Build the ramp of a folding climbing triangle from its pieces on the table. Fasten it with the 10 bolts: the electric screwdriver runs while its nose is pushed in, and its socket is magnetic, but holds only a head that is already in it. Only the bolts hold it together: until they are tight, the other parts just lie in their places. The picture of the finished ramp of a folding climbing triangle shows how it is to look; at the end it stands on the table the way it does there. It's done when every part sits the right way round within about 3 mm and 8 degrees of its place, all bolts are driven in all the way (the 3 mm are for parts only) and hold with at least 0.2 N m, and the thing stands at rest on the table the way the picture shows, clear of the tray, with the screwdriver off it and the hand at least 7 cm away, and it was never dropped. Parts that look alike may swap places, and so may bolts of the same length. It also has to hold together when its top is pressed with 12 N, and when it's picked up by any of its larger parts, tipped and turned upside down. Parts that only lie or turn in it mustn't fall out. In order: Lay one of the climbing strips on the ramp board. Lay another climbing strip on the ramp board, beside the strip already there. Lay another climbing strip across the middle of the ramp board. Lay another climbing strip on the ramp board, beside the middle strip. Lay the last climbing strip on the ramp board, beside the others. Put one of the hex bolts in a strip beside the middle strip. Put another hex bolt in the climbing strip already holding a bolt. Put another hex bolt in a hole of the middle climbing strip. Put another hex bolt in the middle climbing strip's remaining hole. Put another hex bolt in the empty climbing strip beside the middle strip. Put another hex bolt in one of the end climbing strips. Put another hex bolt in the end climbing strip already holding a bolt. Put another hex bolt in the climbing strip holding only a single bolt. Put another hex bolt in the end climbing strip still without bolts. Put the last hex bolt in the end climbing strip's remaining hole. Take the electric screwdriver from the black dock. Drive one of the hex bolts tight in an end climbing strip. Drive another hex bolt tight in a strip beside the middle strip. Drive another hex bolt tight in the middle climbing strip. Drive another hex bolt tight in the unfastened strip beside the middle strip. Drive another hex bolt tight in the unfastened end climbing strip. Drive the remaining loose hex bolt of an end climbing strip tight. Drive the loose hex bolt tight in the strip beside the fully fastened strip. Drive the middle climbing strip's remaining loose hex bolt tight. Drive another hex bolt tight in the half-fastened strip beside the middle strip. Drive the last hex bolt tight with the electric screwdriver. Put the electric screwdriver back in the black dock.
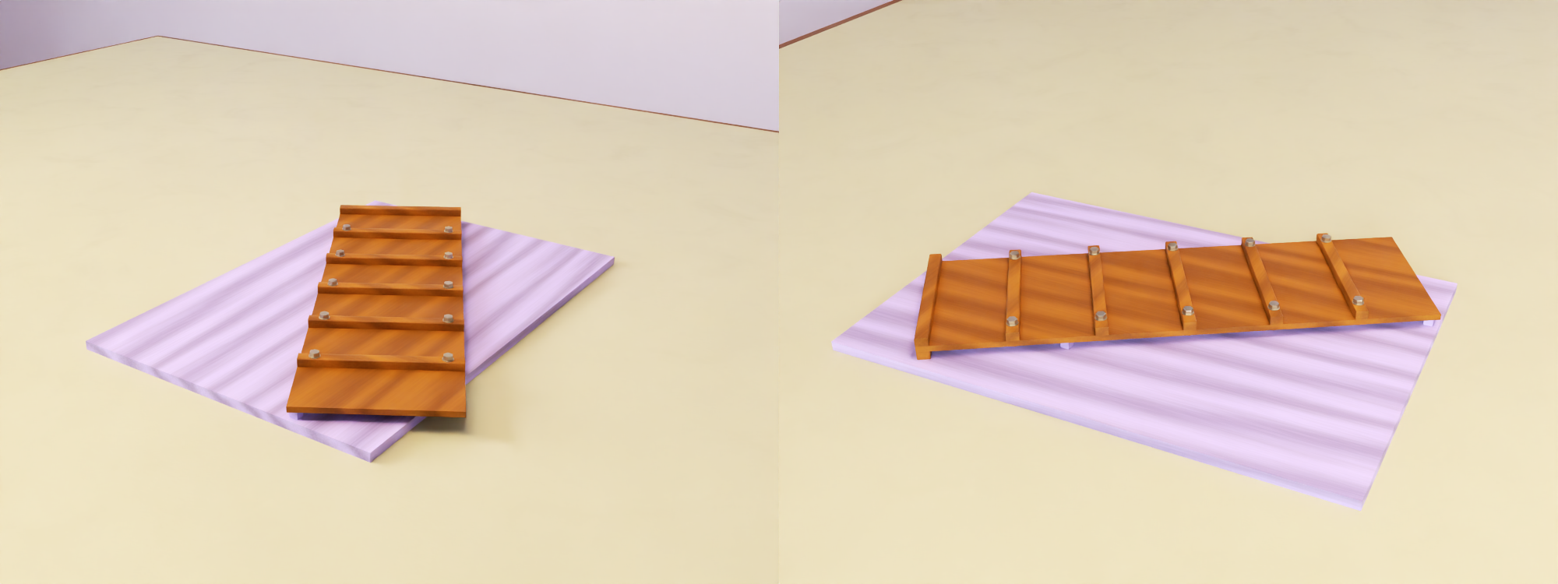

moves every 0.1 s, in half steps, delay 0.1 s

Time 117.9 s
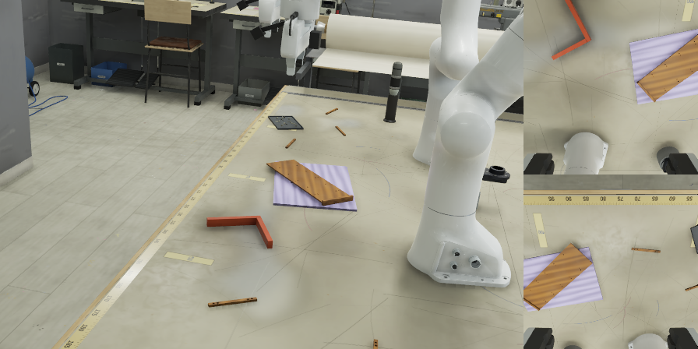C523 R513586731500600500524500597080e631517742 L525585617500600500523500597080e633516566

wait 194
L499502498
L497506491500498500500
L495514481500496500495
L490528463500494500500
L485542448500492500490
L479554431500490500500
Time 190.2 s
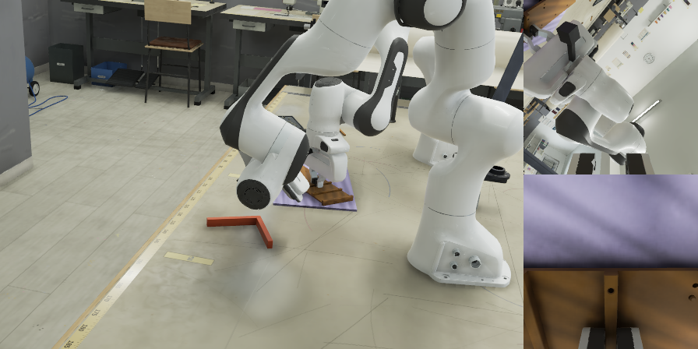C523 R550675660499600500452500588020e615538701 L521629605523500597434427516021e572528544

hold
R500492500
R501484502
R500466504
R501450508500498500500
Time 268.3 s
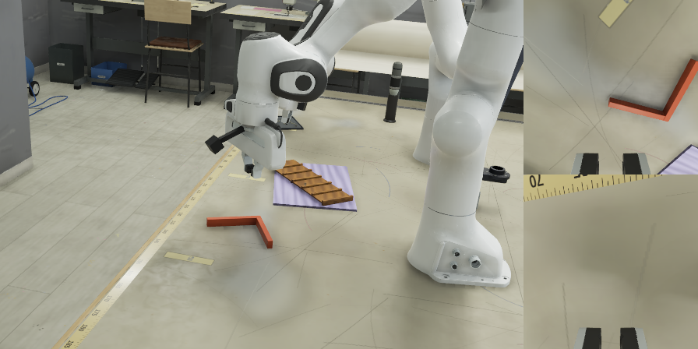C523 R530665773477596483530524593013e606530748 L504631566500600500451500587016e602515563

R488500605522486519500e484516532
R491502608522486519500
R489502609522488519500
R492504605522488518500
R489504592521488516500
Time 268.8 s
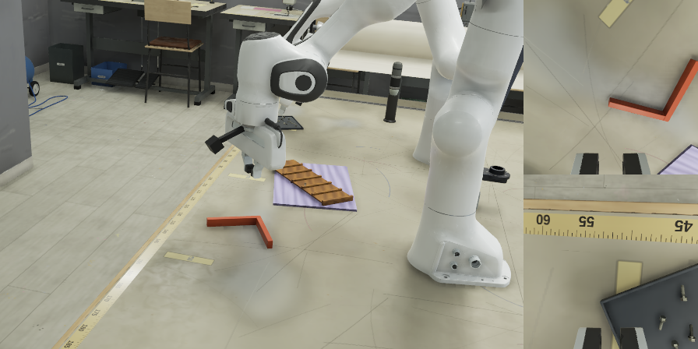C523 R527665801461592497514509599013e602535759 L504631566500600500451500587016e602515563

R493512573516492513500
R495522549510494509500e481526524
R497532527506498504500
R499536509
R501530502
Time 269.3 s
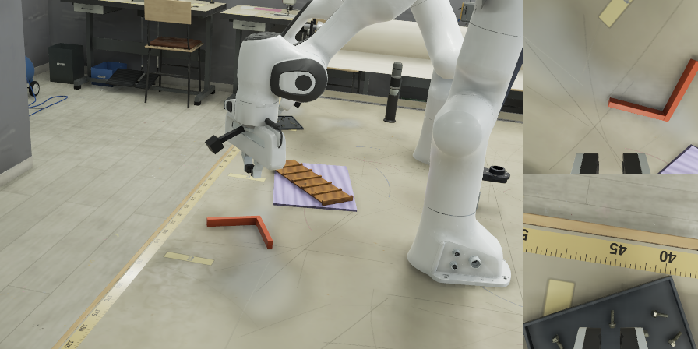C523 R526672813455589503508500600013e597541765 L504631566500600500451500587016e602515563

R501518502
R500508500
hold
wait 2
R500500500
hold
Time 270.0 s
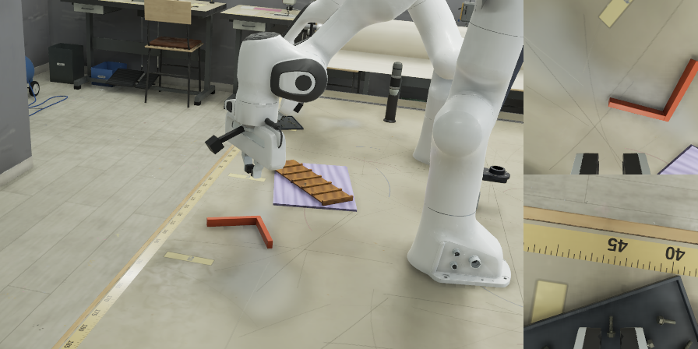C523 R526674813455589504509500600013e596543766 L504631566500600500451500587016e602515563

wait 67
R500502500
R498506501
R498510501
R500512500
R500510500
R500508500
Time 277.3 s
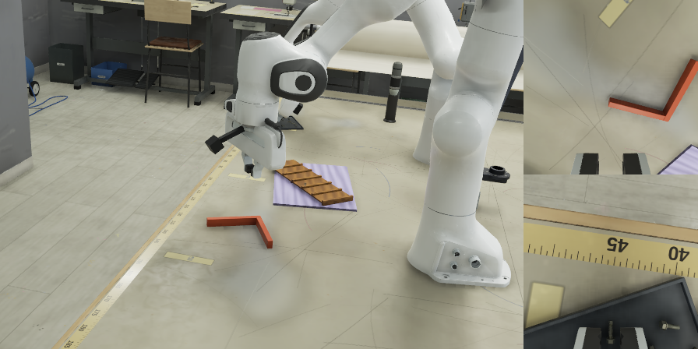C523 R526677813455589504509500600013e594545767 L504631566500600500451500587016e602515563

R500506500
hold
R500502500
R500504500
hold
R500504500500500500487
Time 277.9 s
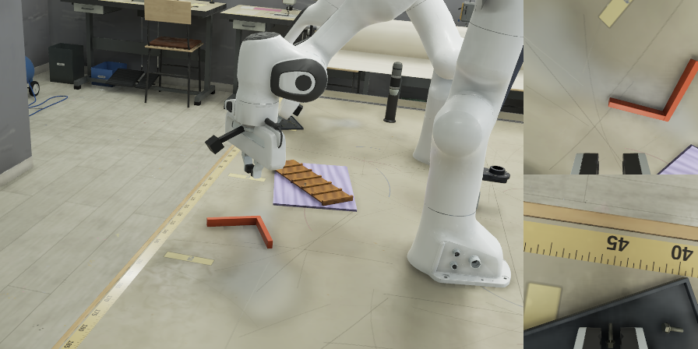C523 R526677813455589504509500600013e594545767 L504631566500600500451500587016e602515563

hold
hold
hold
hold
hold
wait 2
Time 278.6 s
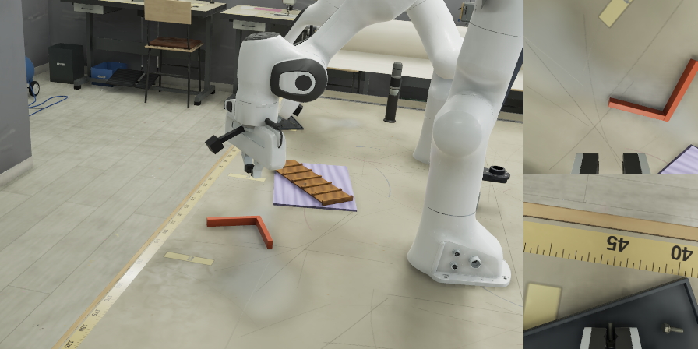C523 R526677814455589504509500600006e594545767 L504631566500600500451500587016e602515563

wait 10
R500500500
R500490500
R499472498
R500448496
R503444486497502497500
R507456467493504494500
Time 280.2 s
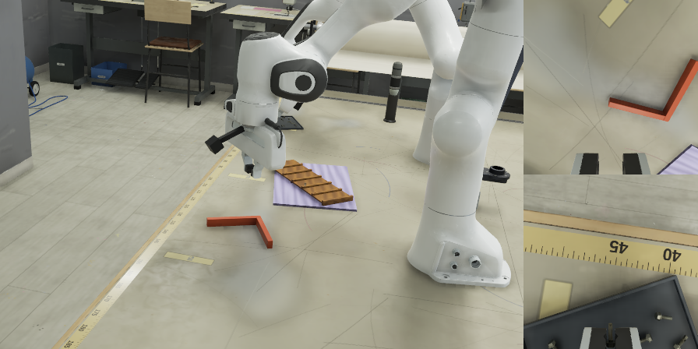C523 R526669812455589503509501600006e599539764 L504631566500600500451500587016e602515563

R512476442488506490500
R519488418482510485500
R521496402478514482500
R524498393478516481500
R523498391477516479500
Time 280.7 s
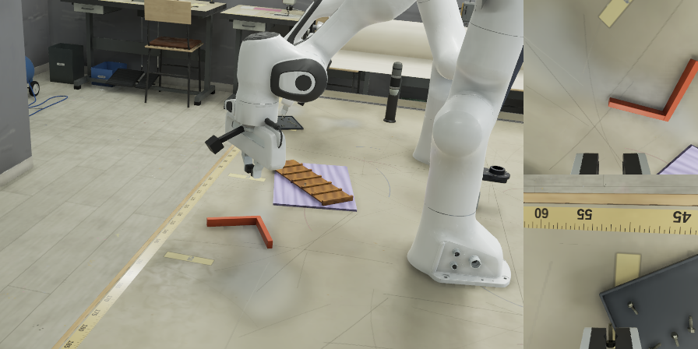C523 R531665791467594492521516596006e604531754 L504631566500600500451500587016e602515563

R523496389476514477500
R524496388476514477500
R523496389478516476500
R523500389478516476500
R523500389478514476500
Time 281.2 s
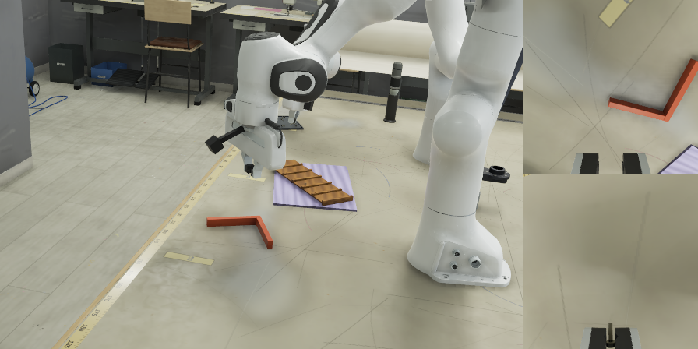C523 R537664761485596476540528587006e610527745 L504631566500600500451500587016e602515563

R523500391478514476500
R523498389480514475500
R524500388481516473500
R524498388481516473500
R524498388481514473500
